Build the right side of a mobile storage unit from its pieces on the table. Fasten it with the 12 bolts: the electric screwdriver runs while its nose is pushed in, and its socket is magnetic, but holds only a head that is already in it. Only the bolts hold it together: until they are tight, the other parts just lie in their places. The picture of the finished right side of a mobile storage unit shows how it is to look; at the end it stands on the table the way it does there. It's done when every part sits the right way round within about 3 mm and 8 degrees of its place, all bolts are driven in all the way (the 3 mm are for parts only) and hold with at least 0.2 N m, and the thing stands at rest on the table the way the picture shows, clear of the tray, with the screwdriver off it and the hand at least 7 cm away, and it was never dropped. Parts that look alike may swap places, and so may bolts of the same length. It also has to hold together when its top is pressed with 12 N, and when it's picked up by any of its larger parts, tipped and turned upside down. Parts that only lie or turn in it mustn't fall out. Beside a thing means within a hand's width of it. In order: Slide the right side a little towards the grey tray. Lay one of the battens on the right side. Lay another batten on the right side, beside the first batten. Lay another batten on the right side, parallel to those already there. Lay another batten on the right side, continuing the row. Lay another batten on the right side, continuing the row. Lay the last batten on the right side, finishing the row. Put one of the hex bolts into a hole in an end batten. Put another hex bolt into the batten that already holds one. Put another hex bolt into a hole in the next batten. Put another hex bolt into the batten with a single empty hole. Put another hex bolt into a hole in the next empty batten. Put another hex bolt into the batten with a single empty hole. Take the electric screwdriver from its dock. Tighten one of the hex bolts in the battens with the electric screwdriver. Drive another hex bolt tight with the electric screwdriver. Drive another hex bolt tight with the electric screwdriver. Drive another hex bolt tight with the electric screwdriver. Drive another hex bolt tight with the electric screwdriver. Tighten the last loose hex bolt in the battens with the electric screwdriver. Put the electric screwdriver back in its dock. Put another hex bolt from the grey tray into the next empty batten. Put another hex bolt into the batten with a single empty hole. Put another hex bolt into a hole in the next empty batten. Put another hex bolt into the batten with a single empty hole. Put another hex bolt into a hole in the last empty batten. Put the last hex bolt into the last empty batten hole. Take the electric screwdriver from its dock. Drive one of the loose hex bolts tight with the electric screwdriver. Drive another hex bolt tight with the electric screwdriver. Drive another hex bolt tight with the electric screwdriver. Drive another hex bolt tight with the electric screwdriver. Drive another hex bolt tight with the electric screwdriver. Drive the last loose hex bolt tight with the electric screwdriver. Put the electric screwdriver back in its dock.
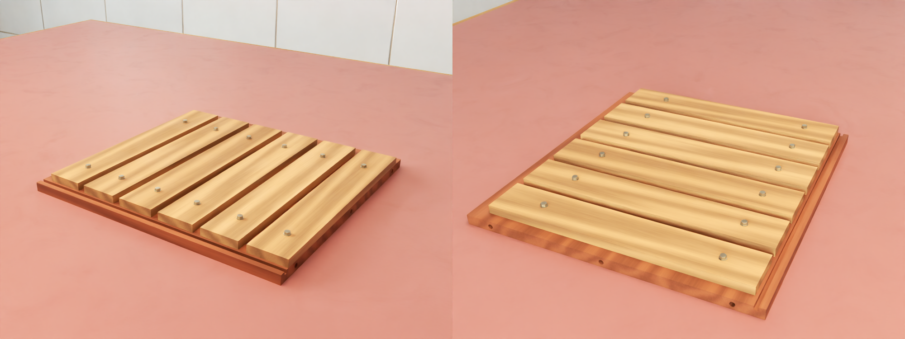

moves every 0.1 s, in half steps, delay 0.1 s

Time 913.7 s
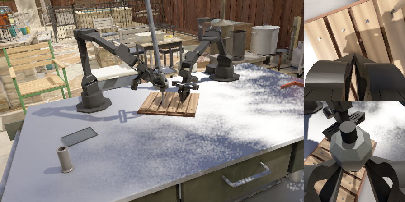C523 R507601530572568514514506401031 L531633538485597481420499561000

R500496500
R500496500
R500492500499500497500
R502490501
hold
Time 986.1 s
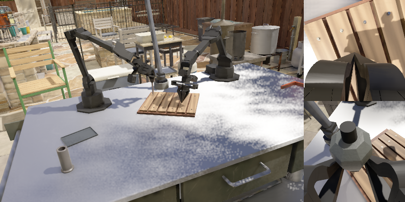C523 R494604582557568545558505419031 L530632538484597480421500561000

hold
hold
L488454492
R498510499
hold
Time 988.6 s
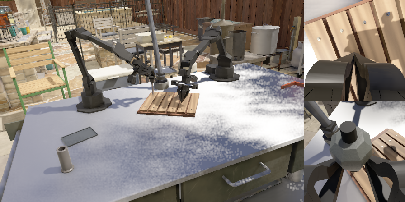C523 R494605582557569545558505419031 L530632538484597480421500561000

R496512499
hold
R496512499
hold
R497514497
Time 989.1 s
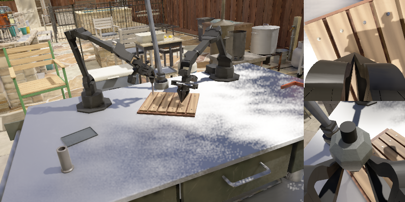C523 R494605582557569545558504419031 L530632538484597480421500561000

hold
hold
hold
hold
R496514499 L491458490
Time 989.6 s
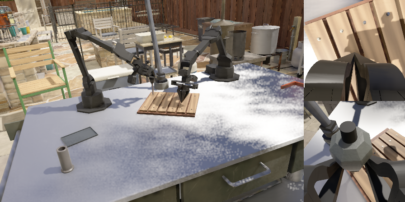C523 R494606582557569545558505419031 L530632538484597480421500561000

L494472494494500504500
R496514499 L495488496497500503500
L497494497
L496498499
R496514499 L498502499499500502500
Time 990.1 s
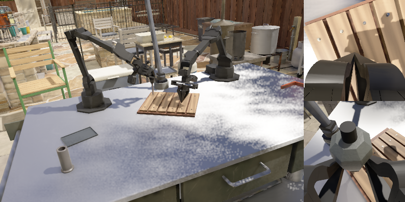C523 R494606582557569545558505419031 L530632538484597480421500561000

R496516499 L499504502
L499504502500500500500
L499504502500500500500
L499502502
L501504503501500498500
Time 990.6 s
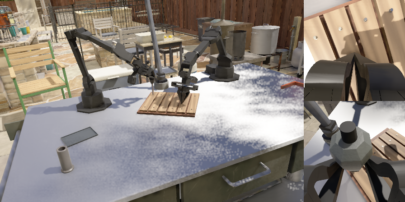C523 R494606582557569545558504419031 L530634539484597481421499561000

hold
hold
hold
hold
hold
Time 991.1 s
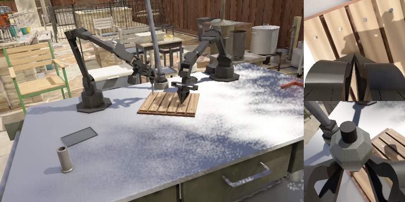C523 R494606582557569545558504419031 L530634539484597480421500561000

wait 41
L501504504
R496512501
R497510501 L500504506
R499506502497500501500
R502502501
R502496501498500499500
R504492501501500498500
R506488500
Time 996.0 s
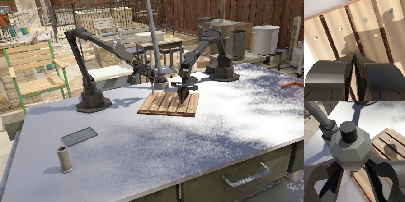C523 R494606582558569544558504418031 L530634539485597480421500561000

R508484501501500496500
R510480501
R510476501502500494500
R512470502
R513462500 L500502506502502501500
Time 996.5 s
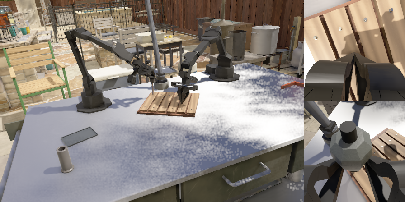C523 R494605582557569545558505419031 L530634539485597480421500561000

R513452500501500492500 L500500506
R511442487501504490500 L499496504500502500500
R511434470501508490500 L497488501499500502500
R510430436502518488500 L496476501497500501500
R507432403502528488500 L492462497497500503500
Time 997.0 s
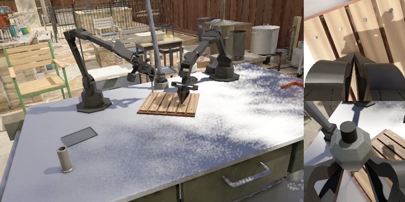C523 R494602580557568545557506418031 L530634539484597480421500561000

R502436375500536489500 L495440496
R497438359500542489500 L498416495494500504500
R489438352500544489500 L512396496492498506500
R480440348500544489500 L535384502492496506500
R474442348499544491500 L568384512495492502500
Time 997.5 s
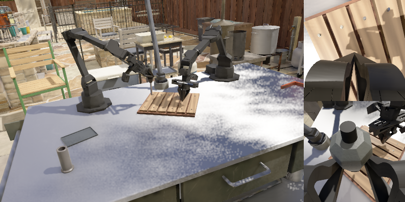C523 R492596556567567531535507407031 L532629540486597482421500561000

R473444350497544490500 L602400524501488498500
R470446351496544492500 L623410531503484497500
R466450352496542492500 L628414539503484497500
R460454352498542493500 L628418546503482497500
R454462350499542496500 L624420551503482497500
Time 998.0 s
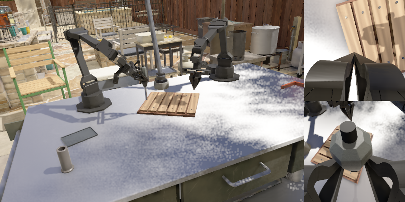C523 R484591528574567510507507401031 L551616546491598485416500554000

R447464351501542496500 L625424553503480497500
R441462356499540496500 L627428554503478499500
R435458360499538496500 L630432553503476499500
R430456364497538497500 L632438553502474501500
R424458367497536497500 L633444556502472501500
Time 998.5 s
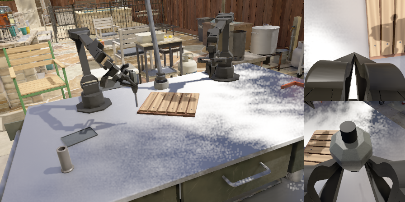C523 R472588501574567492481510402031 L575605557496599490409501542000

R420458367497536497500 L632448558500470500500
R415460370497534497500 L632452560500468500500
R410458370497532497500 L630456559498466499500
R407456375497530497500 L623460561498466499500
R404456376496530499500 L613464559498466499500
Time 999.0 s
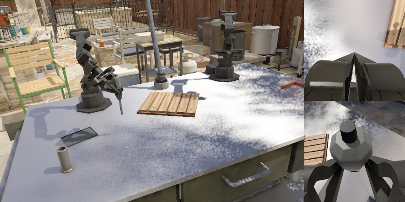C523 R456585477570568477459511409031 L601598568499600492402501521000

R401458380494528498500 L588470551498474499500
R400462381494526498500 L561478537497482501500
R400464381492524497500 L534484523497490501500
R400464381492524499500 L517488512
R402460382492522499500
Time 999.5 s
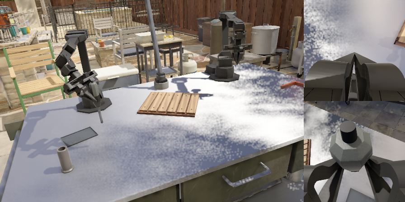C523 R437583454565568466444512418031 L615595576500600493400501506000

R402456382489520500500
R403456385487518500500
R403456387487516502500
R408460395485514501500
R417466406484512503500
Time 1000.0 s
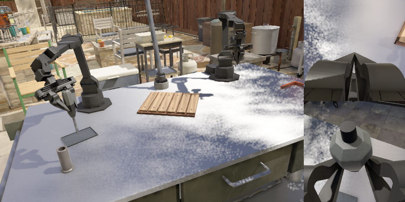C523 R420581435560568457435510425031 L616595576500600493400501506000

R436476428
R459488454
R481486476
R494478487489502500500
hold
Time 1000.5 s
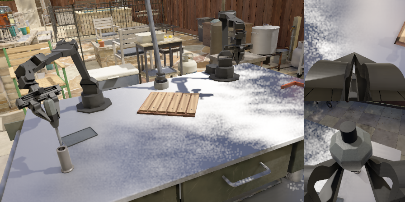C523 R407584422556568453431507428031 L616595576500600493400501506000

hold
hold
hold
hold
hold
hold
hold
hold
hold
hold
hold
hold
hold
hold
R503466499
hold
hold
hold
hold
hold
L502488501
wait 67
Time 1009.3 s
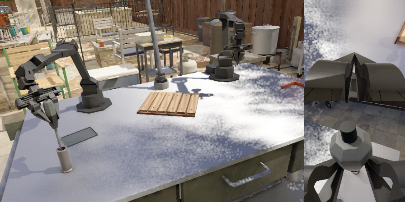C523 R407584421556568452431506428031 L616595577500600493400501506000

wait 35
R503464499
R504468499492500499500
R505474498
R507482498
R511490498
R511500498
R514504497
R511514498
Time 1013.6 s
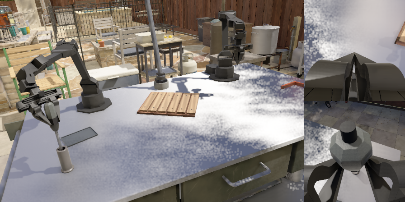C523 R407587421555567451430505428031 L616595577500600493400501506000

R510524497
R508534496
R506538496
R506538496
R506536496496502499500
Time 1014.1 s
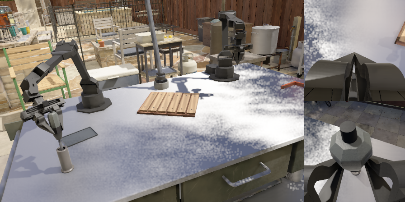C523 R408595421555567451431505428031 L616595577500600493400501506000

R504530495
R504522495
R506514496
R506506496
R504500495
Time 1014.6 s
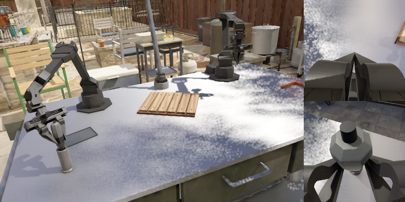C523 R408606421555568451430505429031 L616595577500600493400501506000

R504496495
R503494497
R505492498
R505490498496500499500
R506490496
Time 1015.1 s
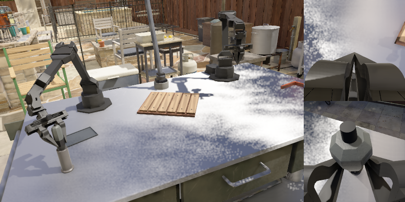C523 R407609421555567451430505429031 L616595577500600493400501506000

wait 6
R506490496496500501525 L501488498496500501540
L501488498496500501540
L501488498496500501540
L501488498496500501540
R507486498 L501488498496500501536
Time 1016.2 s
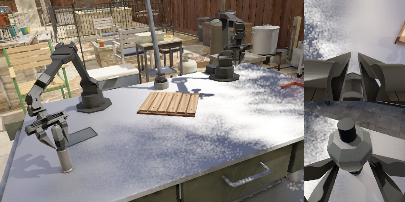C523 R407609421555567450430505429053 L616595577500600493400501506018

hold
hold
hold
hold
hold
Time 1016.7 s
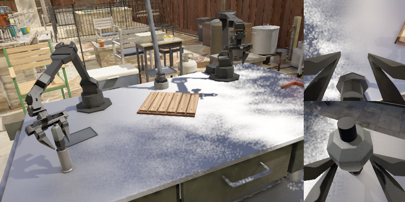C523 R407609421555567450430505429056 L616595577500600493400501506054

R504480499
R497468503 L502490501
R488454510494498500500
R474434520494500500500
R458414528
R449398537
R447394541491502501500
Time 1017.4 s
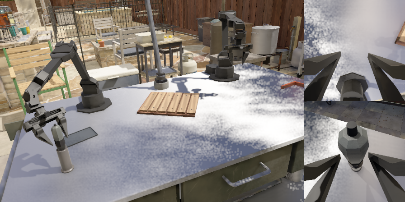C523 R404605424555568451430505428056 L616595577500600493400501506054

R453398543491502501500
R461406539
R472422530
R482440521
R491454514
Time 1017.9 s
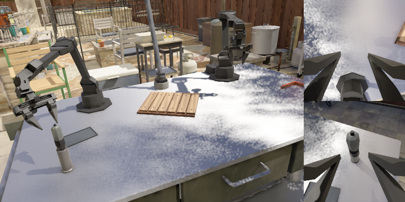C523 R396593431555567450430504429056 L616595577500600493400501506054

hold
hold
hold
hold
hold
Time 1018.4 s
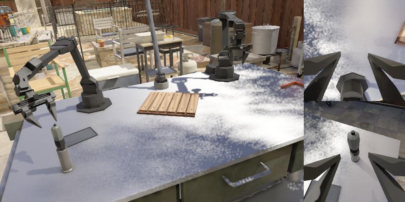C523 R396593432555567450430505428056 L616595577500600493400501506054

hold
hold
hold
hold
hold
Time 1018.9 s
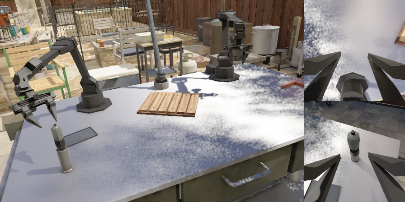C523 R396593432555567450430505428056 L616595577500600493400501506054

done
